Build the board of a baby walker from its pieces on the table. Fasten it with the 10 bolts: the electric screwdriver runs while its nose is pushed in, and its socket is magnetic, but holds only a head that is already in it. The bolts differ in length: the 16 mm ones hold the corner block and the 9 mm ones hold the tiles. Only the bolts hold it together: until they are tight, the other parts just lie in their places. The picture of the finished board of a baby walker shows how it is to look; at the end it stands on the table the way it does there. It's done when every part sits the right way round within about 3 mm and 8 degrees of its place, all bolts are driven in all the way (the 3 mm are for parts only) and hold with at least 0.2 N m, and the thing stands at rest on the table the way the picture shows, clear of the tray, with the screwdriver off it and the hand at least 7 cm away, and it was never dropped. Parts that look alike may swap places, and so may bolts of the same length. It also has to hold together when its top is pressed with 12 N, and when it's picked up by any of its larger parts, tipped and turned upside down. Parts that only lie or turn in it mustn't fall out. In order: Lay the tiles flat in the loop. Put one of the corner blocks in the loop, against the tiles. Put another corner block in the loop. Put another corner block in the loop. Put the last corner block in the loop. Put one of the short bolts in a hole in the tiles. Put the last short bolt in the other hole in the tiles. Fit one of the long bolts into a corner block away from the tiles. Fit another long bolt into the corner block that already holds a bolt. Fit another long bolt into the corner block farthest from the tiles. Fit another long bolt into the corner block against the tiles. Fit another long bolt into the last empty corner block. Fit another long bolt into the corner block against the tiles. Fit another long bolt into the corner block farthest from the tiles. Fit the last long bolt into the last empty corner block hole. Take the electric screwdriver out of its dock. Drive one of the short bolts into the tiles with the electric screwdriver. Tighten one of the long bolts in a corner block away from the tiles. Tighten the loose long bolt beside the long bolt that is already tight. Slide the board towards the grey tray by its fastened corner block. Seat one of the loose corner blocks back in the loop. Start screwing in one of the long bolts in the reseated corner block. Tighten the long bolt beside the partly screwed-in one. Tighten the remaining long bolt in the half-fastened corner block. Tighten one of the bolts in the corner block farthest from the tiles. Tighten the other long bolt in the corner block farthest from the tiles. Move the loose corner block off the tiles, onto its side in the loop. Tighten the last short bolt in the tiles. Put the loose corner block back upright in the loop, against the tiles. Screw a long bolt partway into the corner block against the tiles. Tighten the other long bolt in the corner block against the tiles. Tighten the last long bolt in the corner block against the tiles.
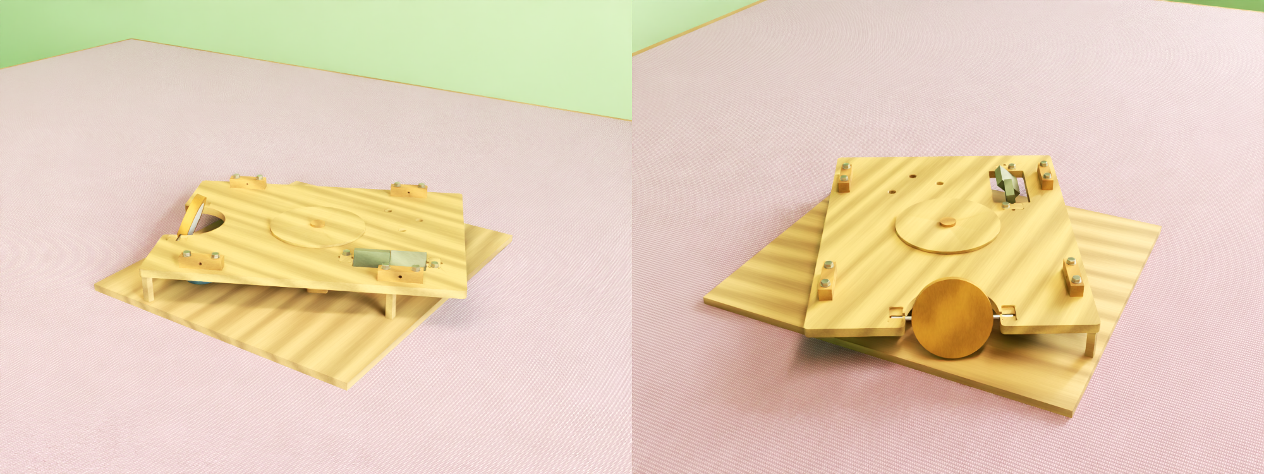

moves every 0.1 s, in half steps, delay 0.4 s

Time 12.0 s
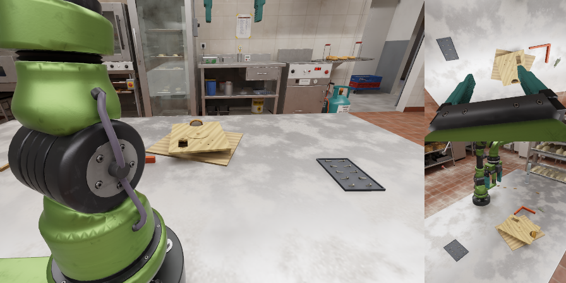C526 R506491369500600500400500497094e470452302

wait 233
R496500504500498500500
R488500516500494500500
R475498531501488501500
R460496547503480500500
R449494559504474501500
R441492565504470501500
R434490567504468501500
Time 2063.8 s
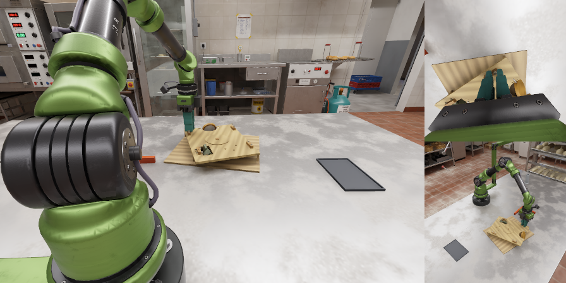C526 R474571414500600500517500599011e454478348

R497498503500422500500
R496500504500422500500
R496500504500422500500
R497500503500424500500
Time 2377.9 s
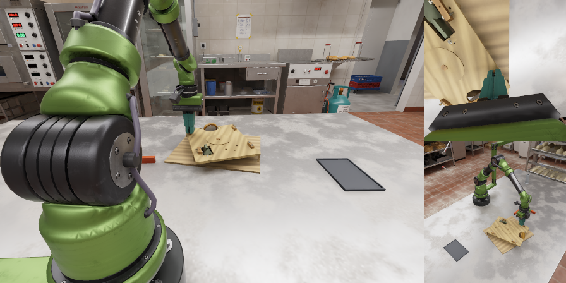C526 R474571410500600502401500515005e468472343

hold
hold
hold
hold
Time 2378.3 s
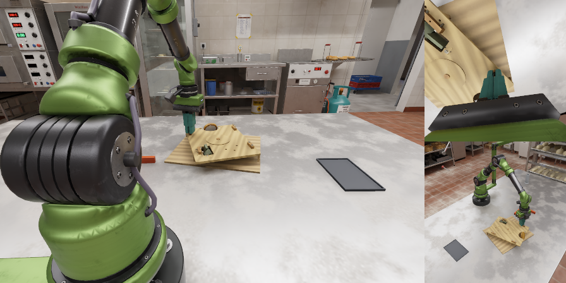C526 R475571410500600502406499533005e466472343

R498532490
R498526490
R497522492
R498520493
R498514493
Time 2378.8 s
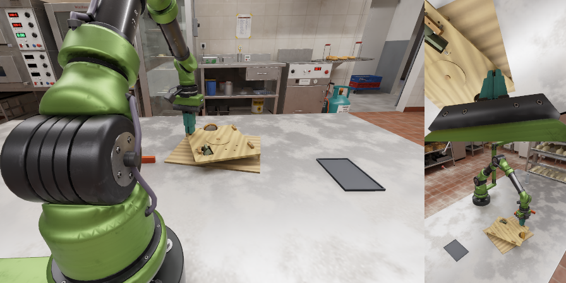C526 R475571410500600502406499534005e466472343

R497510494
R498506496
R498502496
R498500496
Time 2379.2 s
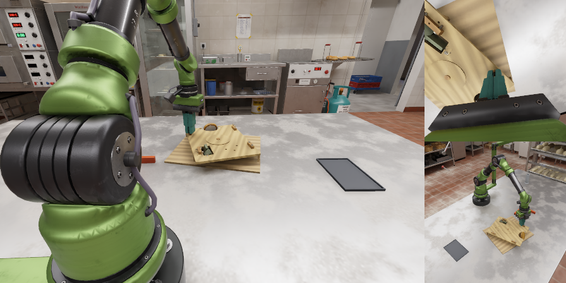C526 R475571410500600502406499534005e466472343

hold
R500500497497502500500
hold
hold
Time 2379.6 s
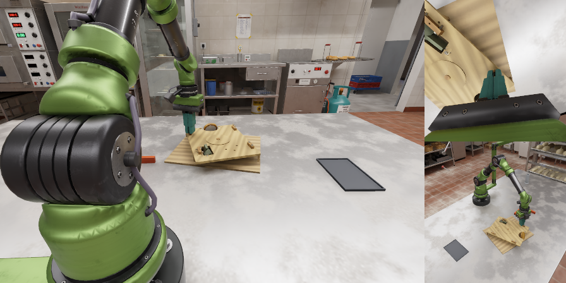C526 R475571410500600501406499534005e466472343

hold
hold
R500500497497500500514
R500500497497500500506
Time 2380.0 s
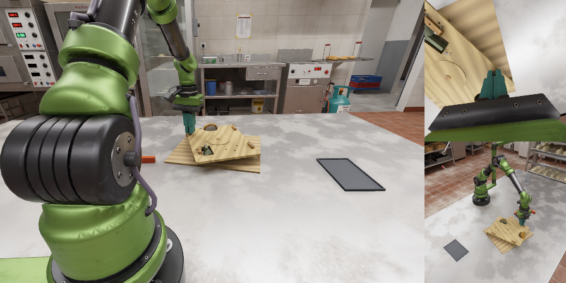C526 R475571410500600501406500535005e466472344

hold
hold
hold
hold
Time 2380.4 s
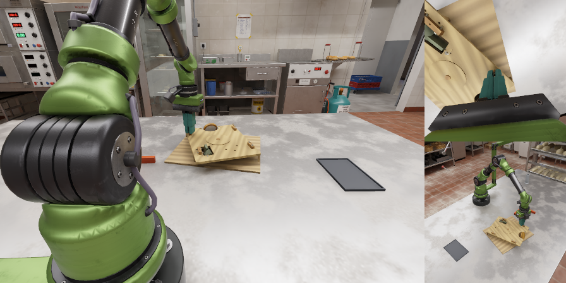C526 R475571410500600501406500534005e466472344

hold
hold
hold
hold
hold
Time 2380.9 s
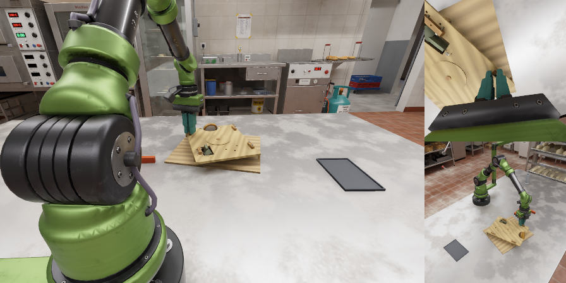C526 R475571409500600500406500535011e466473344

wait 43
R500494500
R503486503500500500521
R515476508500494500500
R529468513500488500500
R548464519500480500500
R562468524500472500500
R574480532500466500500
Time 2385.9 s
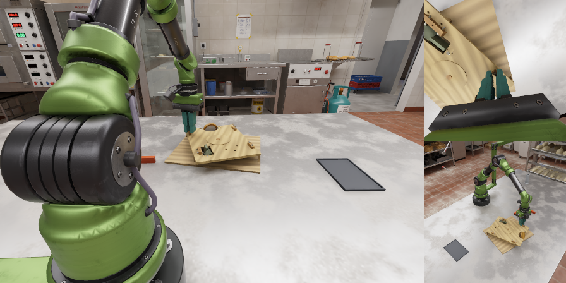C526 R475569410500600500406500535011e466472343

R581492536500462500500
R589504533500460500500
R591512528500462500500
R586518521500466500500
